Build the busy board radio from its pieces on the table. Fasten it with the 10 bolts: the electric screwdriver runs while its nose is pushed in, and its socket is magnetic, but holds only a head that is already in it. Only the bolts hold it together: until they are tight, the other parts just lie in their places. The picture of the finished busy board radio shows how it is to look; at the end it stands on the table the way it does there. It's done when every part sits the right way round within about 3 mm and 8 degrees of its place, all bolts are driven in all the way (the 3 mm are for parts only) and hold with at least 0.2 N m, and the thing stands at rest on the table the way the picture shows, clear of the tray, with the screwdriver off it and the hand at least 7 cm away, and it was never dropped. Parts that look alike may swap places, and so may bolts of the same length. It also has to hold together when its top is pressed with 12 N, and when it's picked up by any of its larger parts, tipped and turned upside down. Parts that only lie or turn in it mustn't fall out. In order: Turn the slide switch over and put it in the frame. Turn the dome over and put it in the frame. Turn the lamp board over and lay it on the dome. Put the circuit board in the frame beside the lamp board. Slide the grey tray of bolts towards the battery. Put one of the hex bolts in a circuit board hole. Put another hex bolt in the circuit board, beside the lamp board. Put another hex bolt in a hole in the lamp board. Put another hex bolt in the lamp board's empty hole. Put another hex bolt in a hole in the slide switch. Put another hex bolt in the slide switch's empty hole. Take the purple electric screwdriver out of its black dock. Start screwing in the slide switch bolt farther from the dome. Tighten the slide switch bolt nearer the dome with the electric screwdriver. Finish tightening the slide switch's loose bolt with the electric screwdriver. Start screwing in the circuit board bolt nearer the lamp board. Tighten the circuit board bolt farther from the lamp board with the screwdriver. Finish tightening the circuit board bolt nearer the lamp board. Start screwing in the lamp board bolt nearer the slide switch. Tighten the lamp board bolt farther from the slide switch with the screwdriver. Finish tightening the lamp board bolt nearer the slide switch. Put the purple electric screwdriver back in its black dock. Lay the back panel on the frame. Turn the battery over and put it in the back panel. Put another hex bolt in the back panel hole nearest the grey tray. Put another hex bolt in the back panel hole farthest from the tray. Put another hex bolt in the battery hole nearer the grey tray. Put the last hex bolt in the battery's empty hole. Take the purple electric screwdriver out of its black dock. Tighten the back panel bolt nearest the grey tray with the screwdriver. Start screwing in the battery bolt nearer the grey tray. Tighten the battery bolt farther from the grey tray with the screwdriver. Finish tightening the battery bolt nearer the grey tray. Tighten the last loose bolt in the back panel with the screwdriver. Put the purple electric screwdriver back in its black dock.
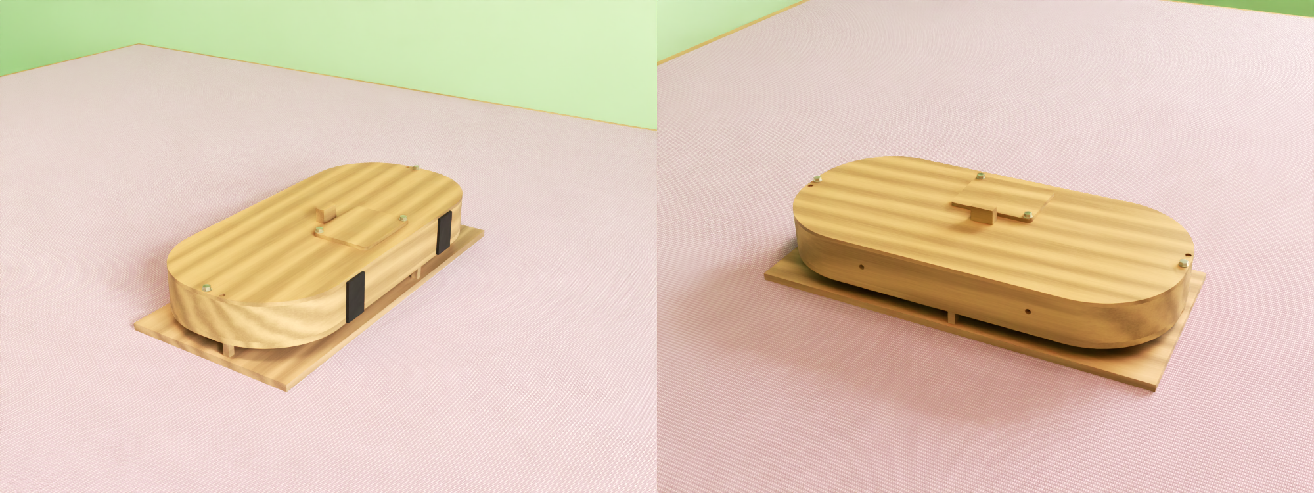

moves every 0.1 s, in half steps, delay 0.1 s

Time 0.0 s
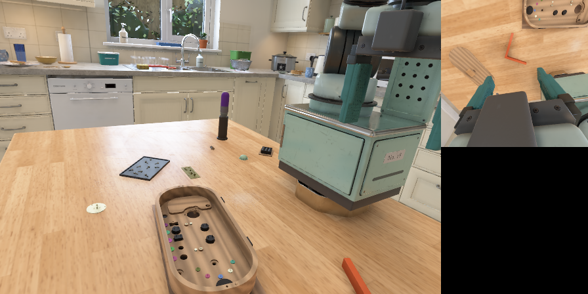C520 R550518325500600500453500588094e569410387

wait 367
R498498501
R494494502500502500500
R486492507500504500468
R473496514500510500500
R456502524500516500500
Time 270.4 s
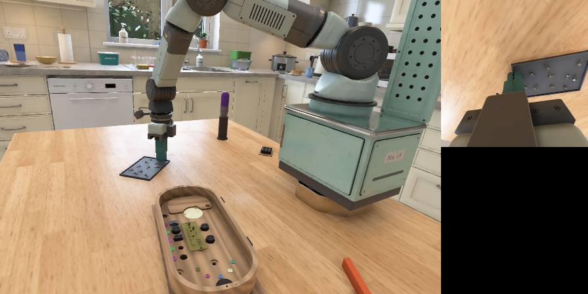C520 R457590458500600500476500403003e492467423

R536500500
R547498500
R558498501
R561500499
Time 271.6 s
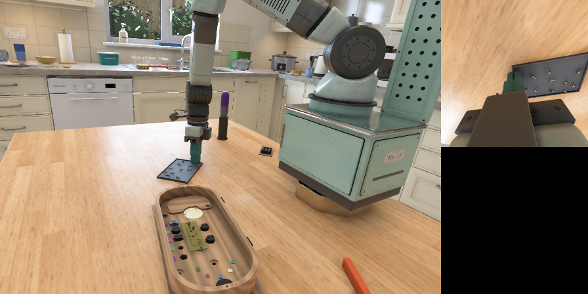C520 R487590457499600500475500403003e500453438

R547502502
R539500501
R532500499
R523500500
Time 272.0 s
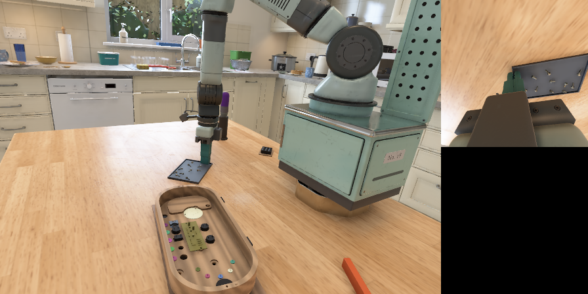C520 R495590457499600500475500403003e504451449

R515500501
hold
hold
hold
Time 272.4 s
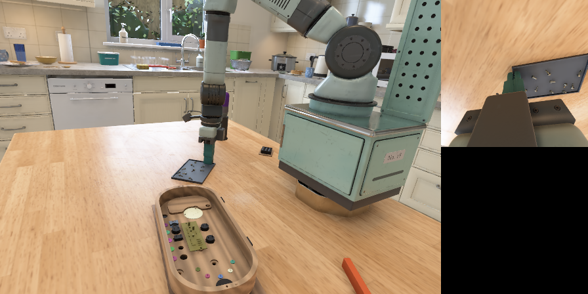C520 R496590457499600500475500403003e506450452

hold
hold
hold
hold
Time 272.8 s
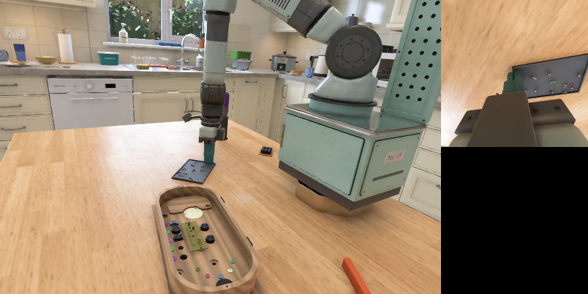C520 R497590457500600500475500403003e506450451

hold
hold
hold
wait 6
R502500499499498498514
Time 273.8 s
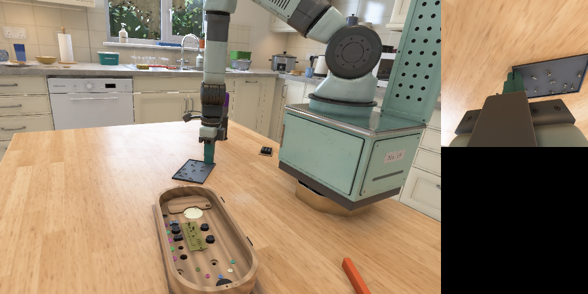C520 R497590457500600500475500403003e506450452

R502500499499498498511
hold
R501502502500498500500
R500498500
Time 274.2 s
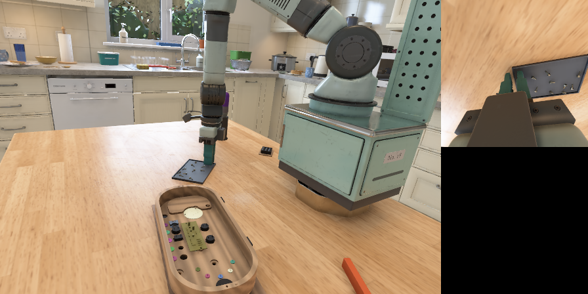C520 R497590457500600500476500403014e506450451

R500490500
R501480497
R501468496
R500462483500500500540
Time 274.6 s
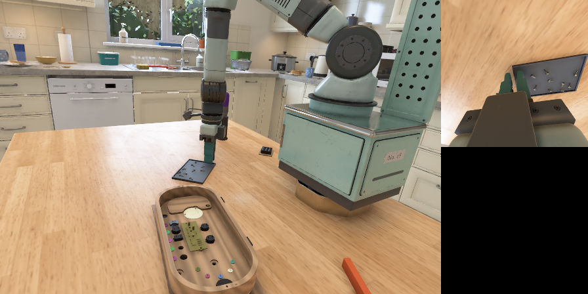C520 R497587457500600500477500403014e506448449

R501460468502500499540
R502468451501500497540
R501480436499502498540
R503492431498502501540
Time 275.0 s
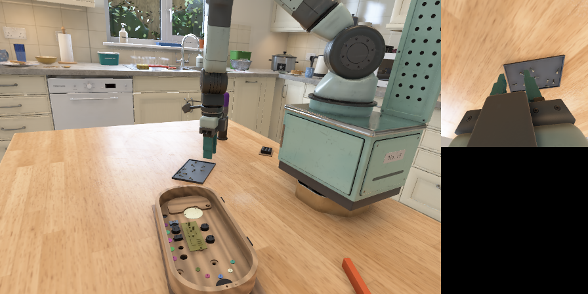C520 R497580449501600500477501403047e507441438

R506500434500500500540
R505502447500500500500
R501502461
R500500477
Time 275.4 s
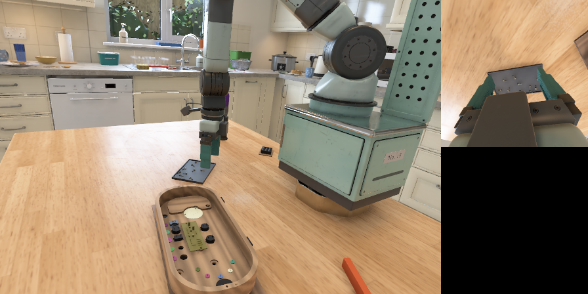C520 R498580436500600500476500403094e507440432

hold
R499500498
hold
hold
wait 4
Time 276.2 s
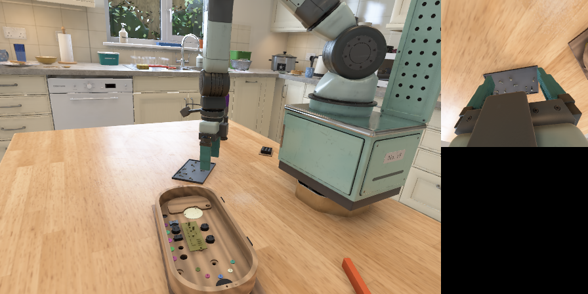C520 R498579435500600500476500403094e507440431

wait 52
R500498500501502502500
R498492501503504503500
R493488505508510504460
R488486513513518506460
R481488519521530512460e506492494
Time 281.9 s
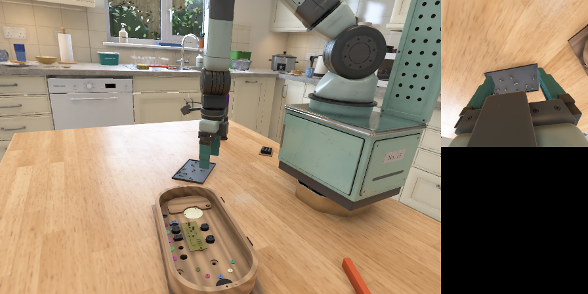C520 R497578435499600502472502404094e508438431

R476490528531542516460
R473494533539550520463
R473496537542556523500
R475496537543558525500
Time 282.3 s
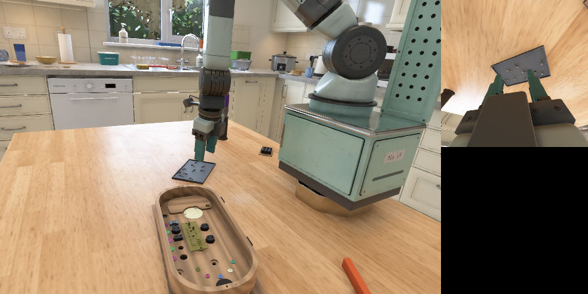C520 R493576441492597524446516417046e508438429

R479496537543558525500
R480496535544560527500
R486496533544560527500
R489494527545558526500
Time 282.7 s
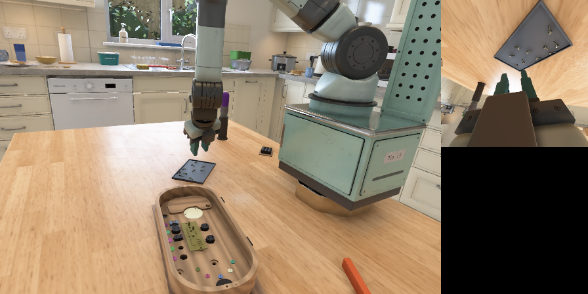C520 R488575448493583555414523454028e502446420

R492494524547558526500
R497498520545552524500
R500502519544548523500
R500510513536540519500e474572480
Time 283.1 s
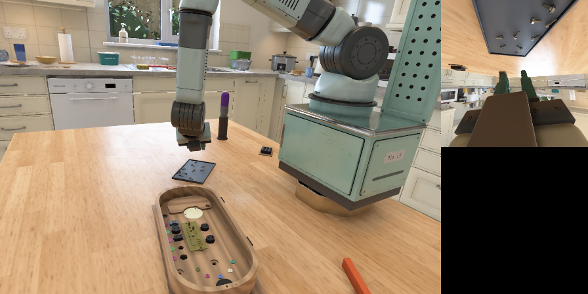C520 R487574454507561579401514499028e496458410

R498522507528532513500
R499528504518520508500
R501532502510510505500
R501528502
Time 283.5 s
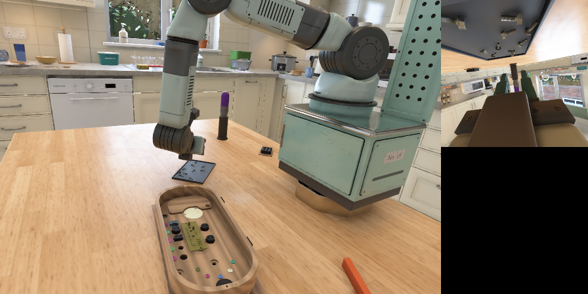C520 R487578455522544587403501524028e491472407

R500522500
R500512500500500500500
hold
hold
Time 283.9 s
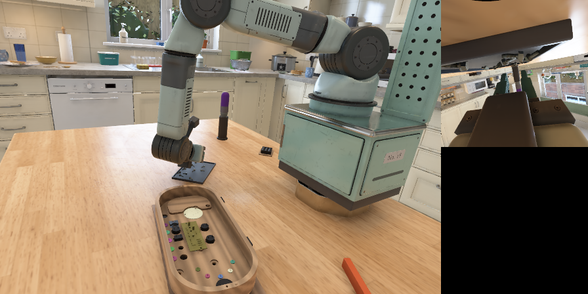C520 R487582456522543587403500525028e490477406

hold
R500502500
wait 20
R500500500500500500483
hold
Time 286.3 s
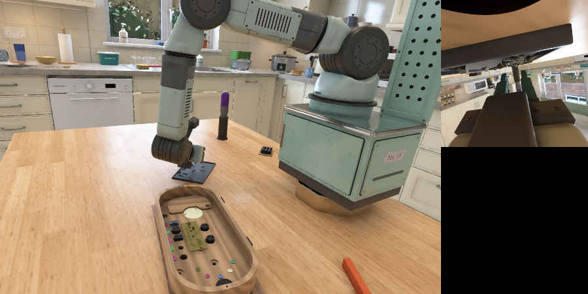C520 R487583456522543587403500525028e490478406

R498504501
R497508503
R497510503
R498510501
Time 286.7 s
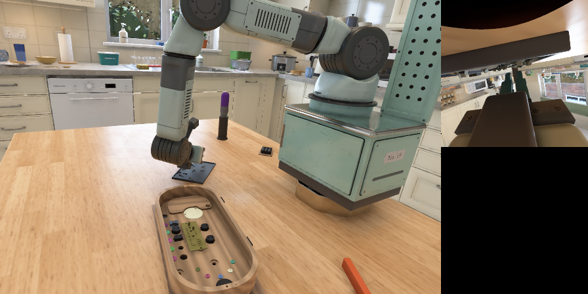C520 R486584456523543587403500525011e490478406

R500508500
R500504500
hold
hold
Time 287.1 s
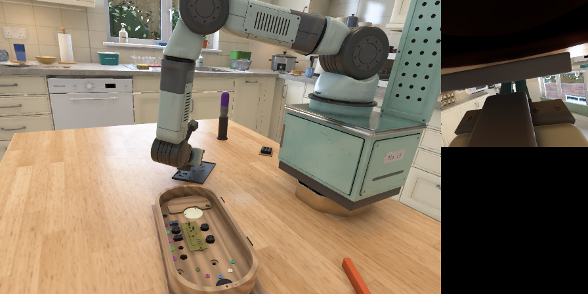C520 R486585456523543587403500525011e490480406

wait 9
R500502500
R500504500
hold
R500502500
R500502500
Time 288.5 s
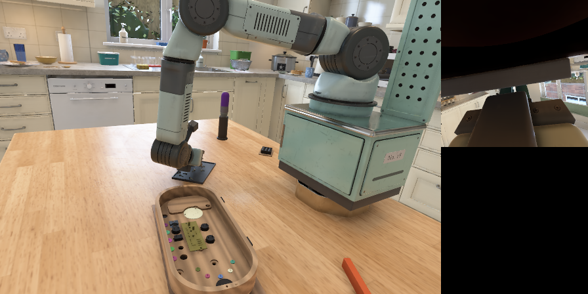C520 R486586456523543587403500525011e490480406

R500504500
hold
R500504500
R500504500
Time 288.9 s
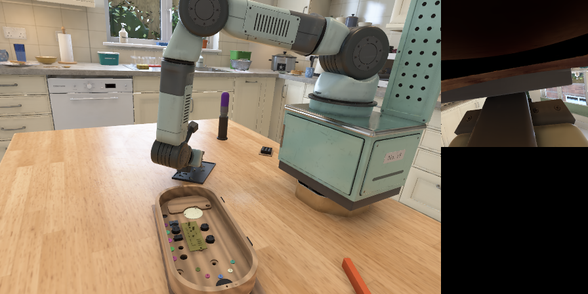C520 R486586456523543587403500525011e490481406

R500504500
R500504500
R500504500
R500500500
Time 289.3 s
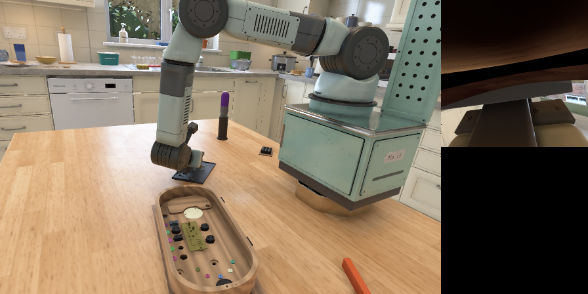C520 R486587456523543588403500525011e489482406

hold
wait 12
R499500498
hold
R499500498
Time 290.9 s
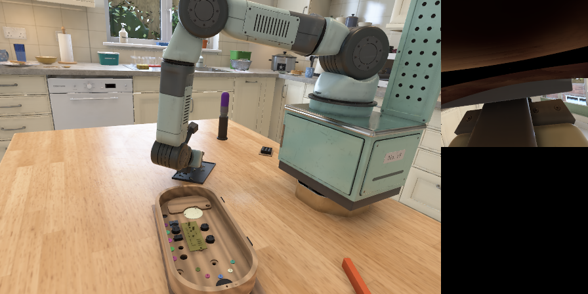C520 R486587456522543587403500525011e489482406

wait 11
R500500500500500500497
hold
hold
R500500500500500500497
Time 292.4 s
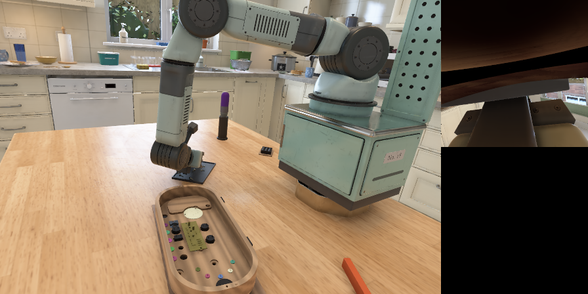C520 R486587456522543587403500525007e489482406

hold
hold
hold
R500500500500500500497
hold
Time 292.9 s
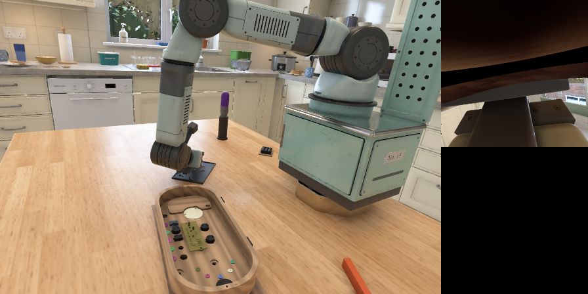C520 R486587456522543587403500525005e489482406

hold
R500500500500500500505
hold
hold
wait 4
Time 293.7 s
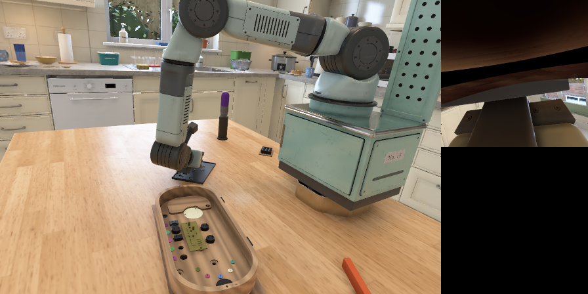C520 R486587456522543587403500525005e489482406

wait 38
R500496500
R500488500
R501476497
R501462491499502503500
R501452480496506508500
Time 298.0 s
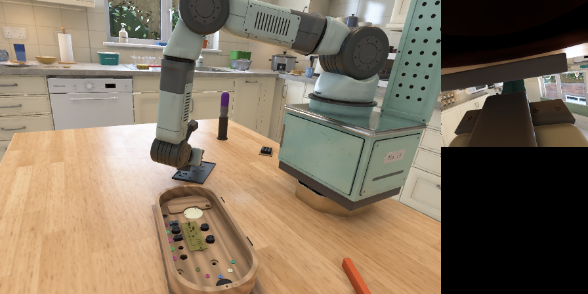C520 R486584456522543587403500525005e490479406

R502446463492510513500
R505450443490514519500
R507456419483518525500
R508464404481522530500
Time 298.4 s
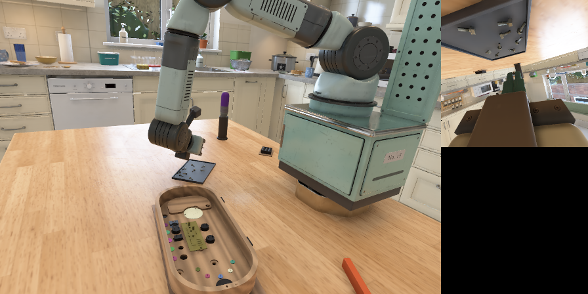C520 R487574448523549584405492531005e493466404

R507470400480526533500e530436494
R507472395478530533500
R509476393476530534500
R509482395475530532500
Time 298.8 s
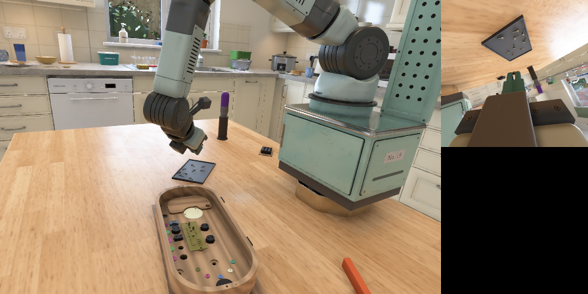C520 R488567428524566571416477549005e500452402

R506484392475532532500
R503488390475534530500
R502492391474532528500
R503494389474534528500
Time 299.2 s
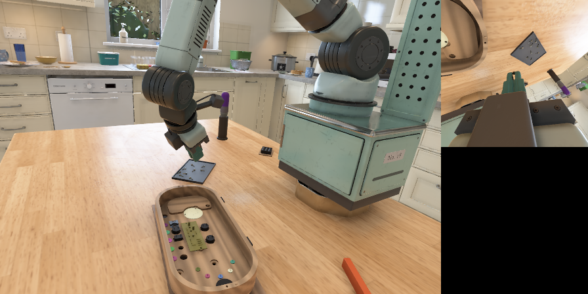C520 R490564406520582554436470570005e507443399

R504496386472536529500
R505500388471536527500e521482486
R505502390471536525500
R505504390472536523500
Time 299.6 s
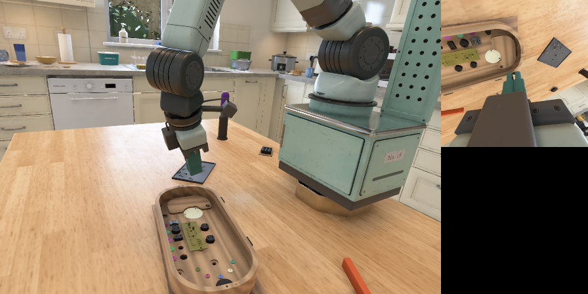C520 R490563382513594532462474589005e512438394

R503506389471536521500
R502506397473534518500
R501506415476528515500
R501504432479522512500
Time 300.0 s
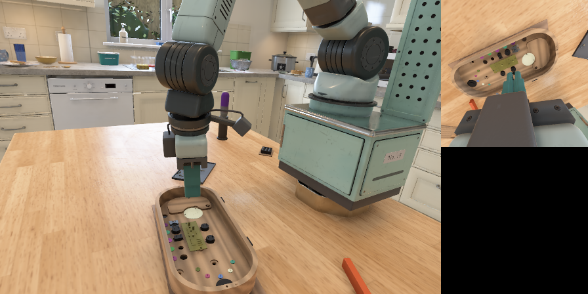C520 R491564360504599511489489599005e516437388

R502504453486516507500
R501504472491510505500
hold
hold
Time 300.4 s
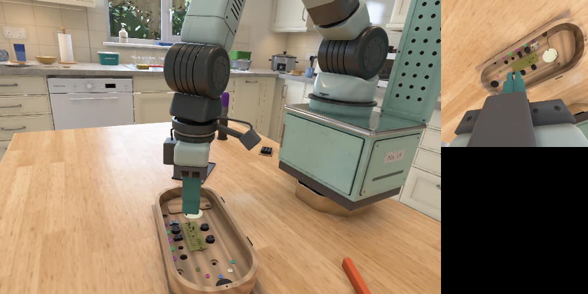C520 R491565349498600500502500600005e518437384

hold
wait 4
R502500499
R504504499499500498500
R508512499501500496500e504506486
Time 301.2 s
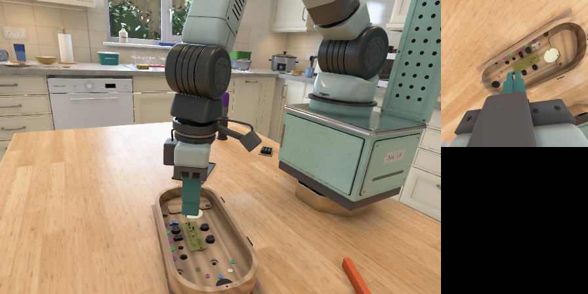C520 R491565349498600500502500600005e518437384

R513522500501500496500e510510469
R512528498e518512455
R508528499e521514452
R502524499501500502500e524512453
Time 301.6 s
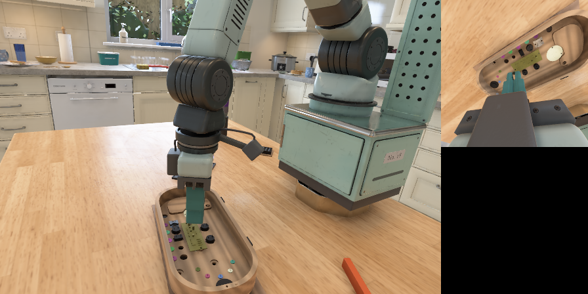C520 R494570348500600500502500600005e520439378

R496516499499500504500e523510462
R494510500499500504500
hold
hold
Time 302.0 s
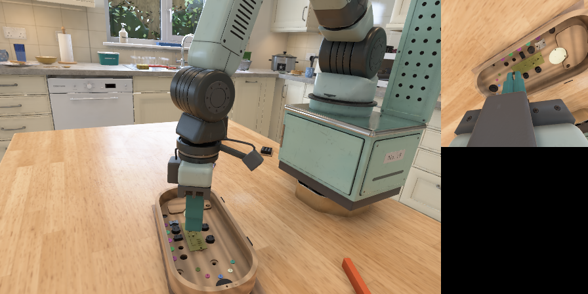C520 R493573348498600500502500600005e523441371

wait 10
R502500499
R506502498
R510508499
R516514498
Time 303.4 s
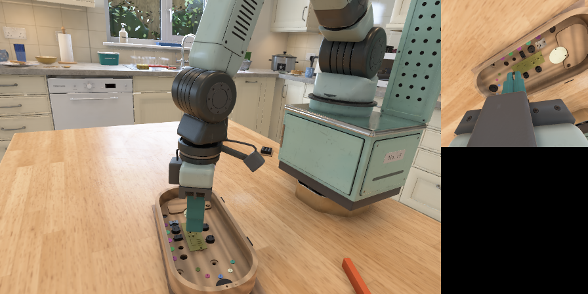C520 R494573348498600500502500600005e524441371

R521518499
R521520499
R517522500
R509520501
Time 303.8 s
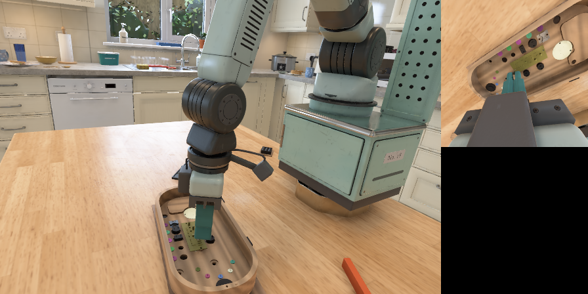C520 R498577348498600500502500600005e524443368

R504518501
R502512499
hold
R500502500
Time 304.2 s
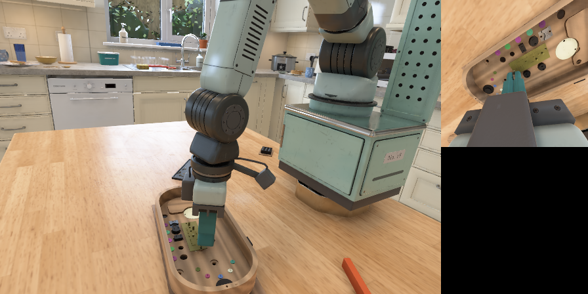C520 R499580348498600500502500600005e523445367

hold
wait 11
R501506502
R501508502
R501508502
